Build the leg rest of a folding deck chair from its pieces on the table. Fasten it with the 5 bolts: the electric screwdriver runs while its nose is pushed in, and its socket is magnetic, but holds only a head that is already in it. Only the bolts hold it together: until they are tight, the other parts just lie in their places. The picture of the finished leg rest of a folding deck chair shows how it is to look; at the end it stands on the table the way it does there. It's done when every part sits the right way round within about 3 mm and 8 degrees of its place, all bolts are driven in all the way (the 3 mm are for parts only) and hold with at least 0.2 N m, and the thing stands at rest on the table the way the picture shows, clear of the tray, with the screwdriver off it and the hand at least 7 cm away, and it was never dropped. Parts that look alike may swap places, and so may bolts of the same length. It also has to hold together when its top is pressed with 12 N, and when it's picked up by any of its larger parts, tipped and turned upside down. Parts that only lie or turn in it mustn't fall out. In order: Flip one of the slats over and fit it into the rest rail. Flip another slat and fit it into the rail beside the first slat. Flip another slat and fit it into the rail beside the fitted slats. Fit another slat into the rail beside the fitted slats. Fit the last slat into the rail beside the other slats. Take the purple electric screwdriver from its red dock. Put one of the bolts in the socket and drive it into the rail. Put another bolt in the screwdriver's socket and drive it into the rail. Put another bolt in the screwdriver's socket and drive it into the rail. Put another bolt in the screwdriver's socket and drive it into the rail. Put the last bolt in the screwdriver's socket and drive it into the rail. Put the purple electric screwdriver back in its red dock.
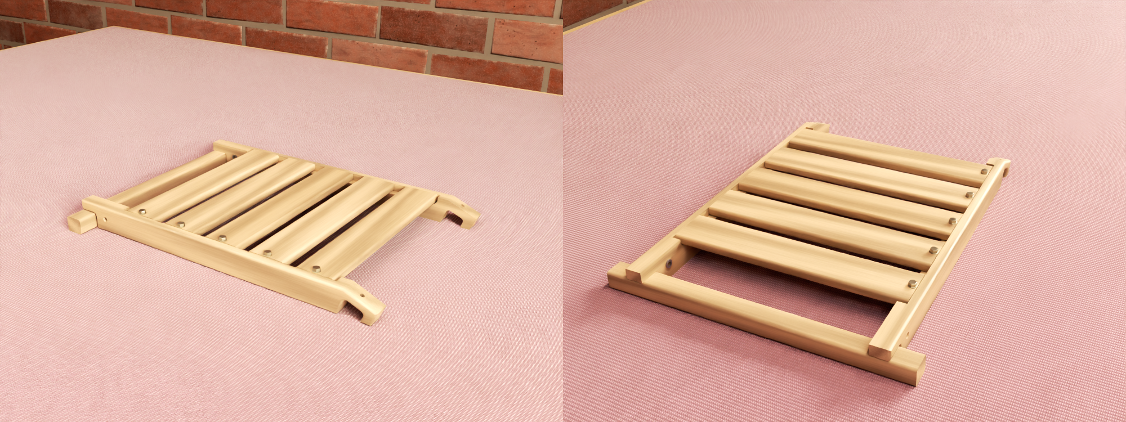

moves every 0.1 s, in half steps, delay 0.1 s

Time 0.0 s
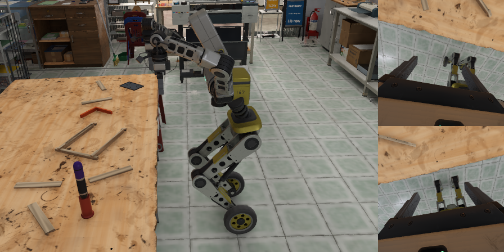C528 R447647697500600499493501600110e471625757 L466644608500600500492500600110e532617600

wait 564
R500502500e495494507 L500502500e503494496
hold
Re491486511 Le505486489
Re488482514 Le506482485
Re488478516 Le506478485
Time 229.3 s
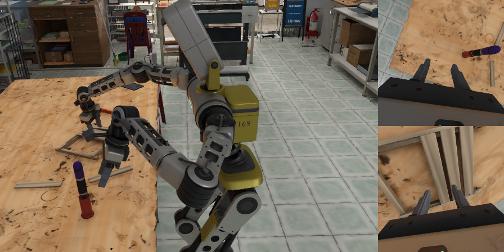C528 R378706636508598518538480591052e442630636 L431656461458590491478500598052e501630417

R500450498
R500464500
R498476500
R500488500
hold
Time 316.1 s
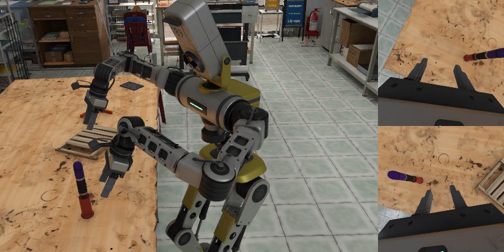C528 R398656546463591479451501587044e425619628 L431664460454588488473499596066e513633427

Re502508498
Re501516496
Re499522494
Re497520494
R500500500 L500500500
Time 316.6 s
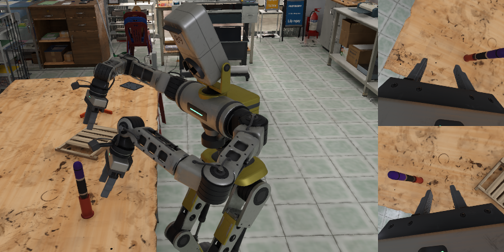C528 R398656546463591479451501587044e425623628 L431663460454588488473499596066e513636427

R500502500e499512496
hold
hold
hold
hold
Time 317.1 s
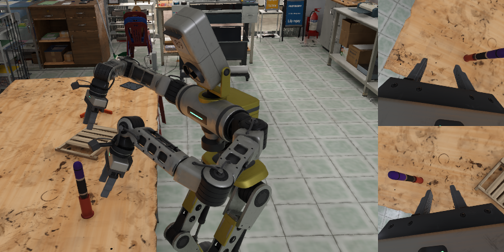C528 R398656546463591479451501587044e425624627 L431664460454588488473499596066e512637427

hold
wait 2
R499500504 L496500503500502500500 B500500493
R500500516500504500500 L487500512500504500500e489492506 B500500479
R501500538500508500500e518514526 L476500529500508500500 B500500462
R503502554500512500500 L468500545500512500500e465494523 B500500448
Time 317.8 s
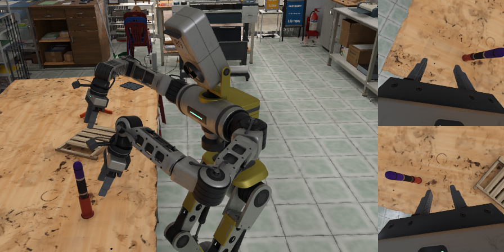C528 R398656554462591481457501590044e432625636 L426663466453588491479499598066e503637430

R506502558500512500500 L468500547500512498500 B500500439
R508498547500510500500 L475496542498510500500 B500500434
R508500531500508500500 L488502530500508500500 B500500433
R504500514 L494500513 B500500438
R499500494500500500500 L501500494500500502500 B500500448
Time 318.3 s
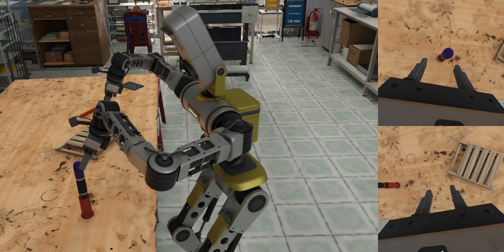C528 R406656592458591493485501599044e458630658 L407664500453588504508500600066e475636443

R491500475502494500500 L509500477500494502500 B500500462
R483498460502490500500 L513500458500490500500 B500500478
R477500449500488500500 L515500446500488500500
R477500449500488500500 L517500445500488500500
R483500460500490500500 L515500458500490500500
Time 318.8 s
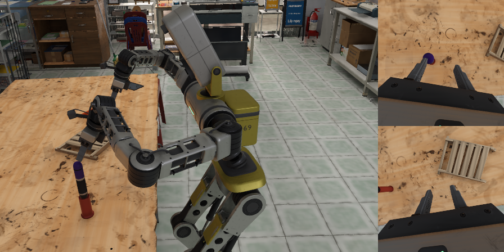C528 R409656598458591495490501600044e464625660 L404664506453588507514500599066e468637443

R491500477 L509502477
R497500492 L503500492500498500500
hold
L500500500
hold
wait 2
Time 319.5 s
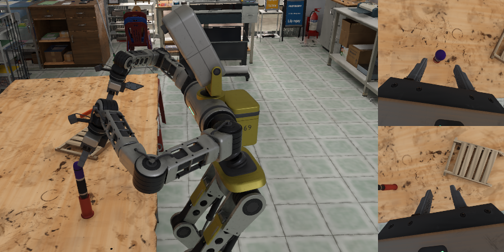C528 R407656593458591494487501599044e462624659 L406664501453588505510499600066e470637441

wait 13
L498502500
L494512499
L490526497
L480544499
L470558502
L464562503500498500500
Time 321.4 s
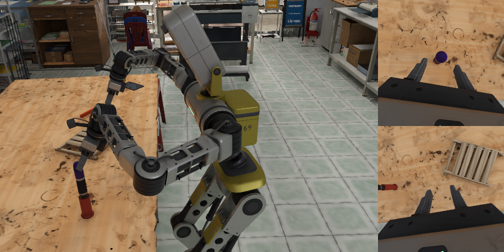C528 R407656593458591494487501599044e462624659 L404669501453588505510499600066e470640441

L468560502
L476546501
L482532500498500500500
L490518499
L496510501500500500500
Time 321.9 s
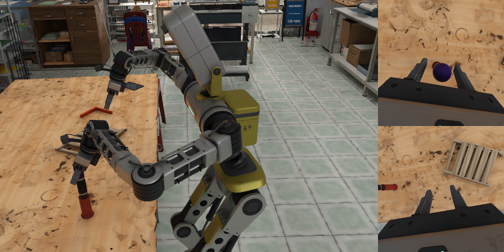C528 R407656593458591494487501599044e462624659 L396683501453588504509500600066e467647444

hold
hold
L500500500500500500460
L500500500500500500460
L500500500500500500460
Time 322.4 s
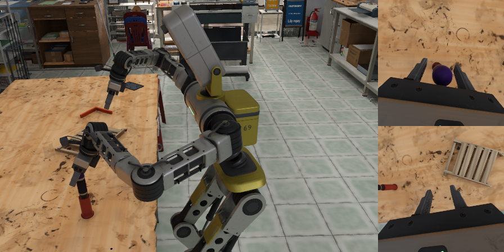C528 R407656593458591494487501599044e462624659 L396684501453588504509500600061e467647445

L500500500500500500469
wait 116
L500496500
L500492500
L500482500
L502468500
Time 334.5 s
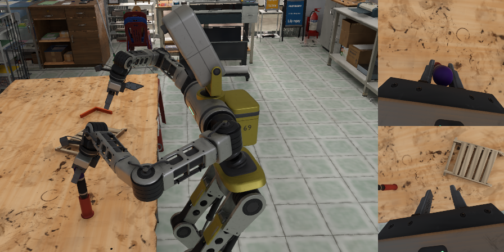C528 R407656593458591494487501599044e462624659 L395684501453588504509500600032e467647445

L502452502
L500438502e494464503
L500426502
L502416498
L506414497504500501500
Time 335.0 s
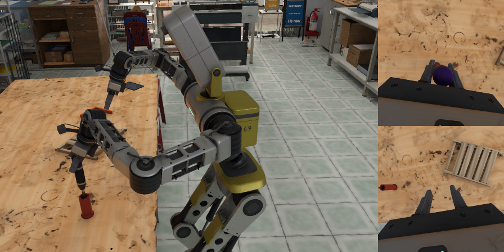C528 R407656593458591494487501599044e462625659 L396671501453588504509500600032e466640445

L516424498510498503500
L528442498519498506500
L540458501527496507500
L551476503535496507500
L559492504541496509500e557534440
